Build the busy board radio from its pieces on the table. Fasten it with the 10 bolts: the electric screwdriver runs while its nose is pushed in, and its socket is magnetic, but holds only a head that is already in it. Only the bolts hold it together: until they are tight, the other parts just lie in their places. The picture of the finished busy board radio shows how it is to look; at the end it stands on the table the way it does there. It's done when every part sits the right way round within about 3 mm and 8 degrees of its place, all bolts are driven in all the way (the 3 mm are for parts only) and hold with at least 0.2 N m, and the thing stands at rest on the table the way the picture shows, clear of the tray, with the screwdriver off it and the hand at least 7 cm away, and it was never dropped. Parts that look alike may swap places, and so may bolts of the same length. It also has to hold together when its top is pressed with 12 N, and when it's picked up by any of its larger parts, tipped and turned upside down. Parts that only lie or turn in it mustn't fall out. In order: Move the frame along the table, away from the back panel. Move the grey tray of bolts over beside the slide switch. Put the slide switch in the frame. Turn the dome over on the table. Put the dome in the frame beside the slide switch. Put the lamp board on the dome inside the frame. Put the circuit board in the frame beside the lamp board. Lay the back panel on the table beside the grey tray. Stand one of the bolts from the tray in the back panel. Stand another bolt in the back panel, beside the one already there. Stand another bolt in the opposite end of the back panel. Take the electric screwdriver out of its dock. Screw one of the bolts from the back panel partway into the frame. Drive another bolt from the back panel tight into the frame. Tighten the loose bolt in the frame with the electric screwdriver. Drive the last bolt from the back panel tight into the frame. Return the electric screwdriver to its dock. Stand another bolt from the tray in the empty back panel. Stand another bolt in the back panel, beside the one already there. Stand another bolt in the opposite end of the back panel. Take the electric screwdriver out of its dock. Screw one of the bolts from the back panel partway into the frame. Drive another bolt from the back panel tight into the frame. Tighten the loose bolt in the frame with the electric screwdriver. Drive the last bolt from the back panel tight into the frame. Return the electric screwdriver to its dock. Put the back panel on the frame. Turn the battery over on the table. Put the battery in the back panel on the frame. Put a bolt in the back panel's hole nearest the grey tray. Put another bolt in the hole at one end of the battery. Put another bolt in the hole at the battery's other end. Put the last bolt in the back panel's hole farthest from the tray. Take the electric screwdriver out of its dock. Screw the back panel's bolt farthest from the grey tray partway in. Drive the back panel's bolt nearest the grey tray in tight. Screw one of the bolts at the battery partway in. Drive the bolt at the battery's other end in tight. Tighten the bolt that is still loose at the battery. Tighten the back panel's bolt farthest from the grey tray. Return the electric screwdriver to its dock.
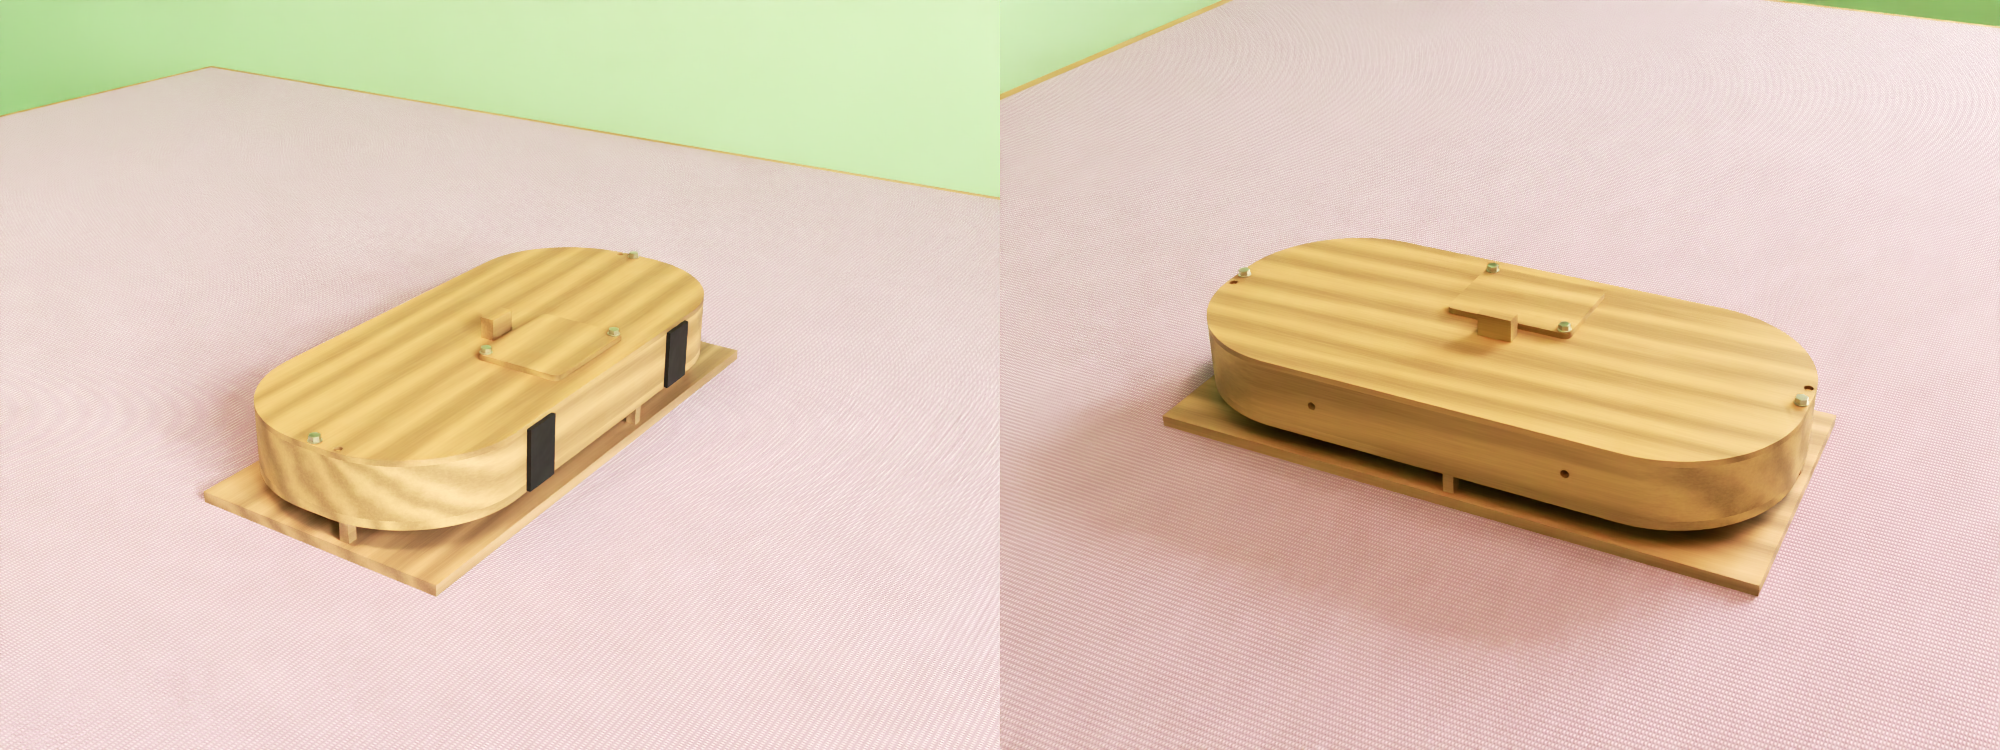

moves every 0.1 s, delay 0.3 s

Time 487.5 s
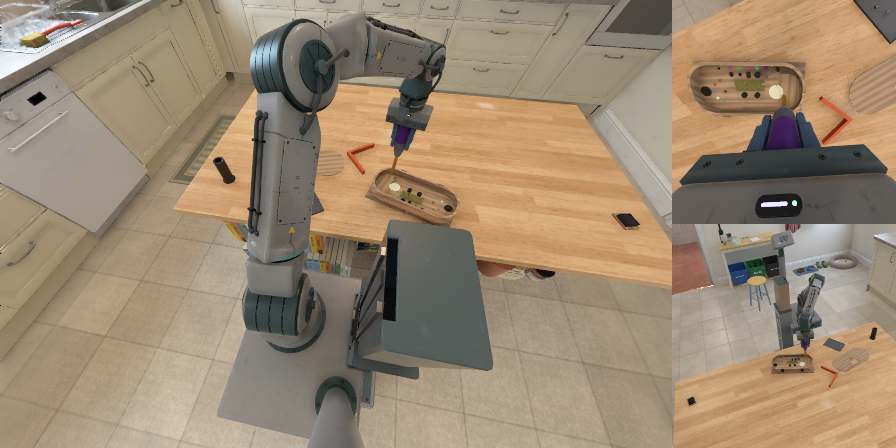C559 R554613394501600498409501542034e487537333 E420558

R499504500
hold
hold
hold
hold
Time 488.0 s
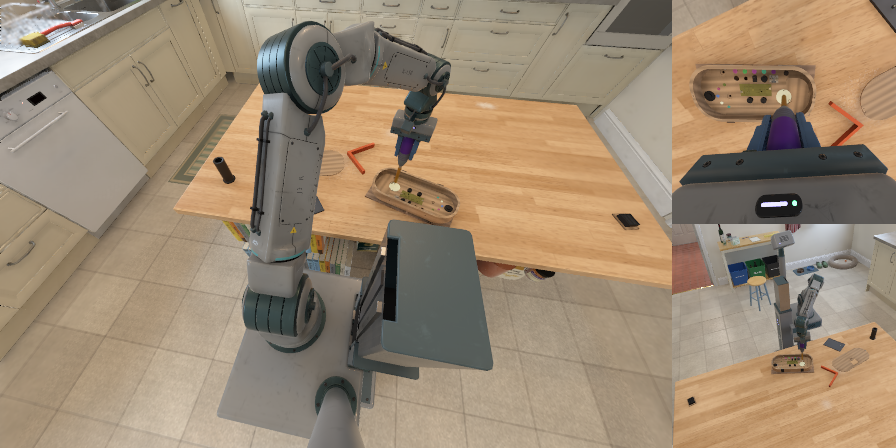C559 R556618392501600498409502542034e488538334 E420558

hold
hold
hold
hold
hold
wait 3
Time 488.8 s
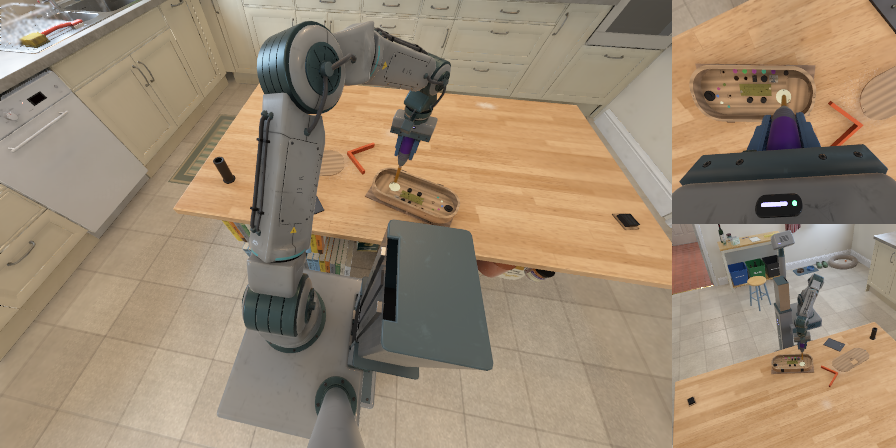C559 R556618392501600498409502542034e488538334 E420558

hold
hold
hold
hold
hold
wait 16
